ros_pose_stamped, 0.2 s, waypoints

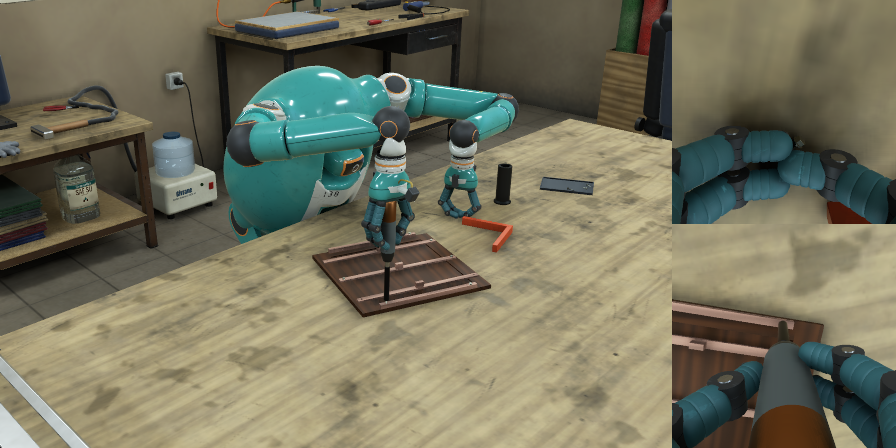R 592 -314 166, 4 -4 -100, -15 -99 3, 20, tips 0 -19 145, 12 17 146, -12 19 146. L 394 184 -2, 0 1 -100, 98 20 0, 0, tips 0 6 128, 12 -4 129, -12 -4 130. Base. Camera 1508 -1330 813, -66 63 -41, 69 72 -1
right_pose: {position: {x: 0.5923, y: -0.3143, z: 0.1660}, orientation: {x: 0.997, y: -0.075, z: 0.019, w: 0.017}}
right_gripper: {position: 0.0201}
right_thumb: {thumb_x: 0.0000, thumb_y: -0.0193, thumb_z: 0.1451}
right_index: {index_x: 0.0115, index_y: 0.0169, index_z: 0.1463}
right_middle: {middle_x: -0.0115, middle_y: 0.0188, middle_z: 0.1464}
left_pose: {position: {x: 0.3944, y: 0.1837, z: -0.0016}, orientation: {x: -0.634, y: -0.773, z: -0.001, w: 0.003}}
left_gripper: {position: 0.0000}
left_thumb: {thumb_x: 0.0000, thumb_y: 0.0057, thumb_z: 0.1284}
left_index: {index_x: 0.0115, index_y: -0.0041, index_z: 0.1295}
left_middle: {middle_x: -0.0115, middle_y: -0.0038, middle_z: 0.1295}
base: {forward: 0.0000, left: 0.0000, turn_left: 0.000}

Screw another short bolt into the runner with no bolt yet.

right_pose: {position: {x: 0.5923, y: -0.3143, z: 0.1600}, orientation: {x: 0.997, y: -0.075, z: 0.018, w: 0.018}}
right_gripper: {position: 0.0048}
right_thumb: {thumb_x: 0.0000, thumb_y: -0.0023, thumb_z: 0.1380}
right_index: {index_x: 0.0115, index_y: 0.0041, index_z: 0.1422}
right_middle: {middle_x: -0.0115, middle_y: 0.0037, middle_z: 0.1403}
left_pose: {position: {x: 0.3947, y: 0.1829, z: -0.0023}, orientation: {x: -0.636, y: -0.771, z: -0.002, w: 0.002}}
left_thumb: {thumb_x: 0.0000, thumb_y: 0.0044, thumb_z: 0.1272}
left_index: {index_x: 0.0115, index_y: -0.0032, index_z: 0.1293}
left_middle: {middle_x: -0.0115, middle_y: -0.0030, middle_z: 0.1293}
base: {forward: 0.0002, left: -0.0006, turn_left: 0.000}
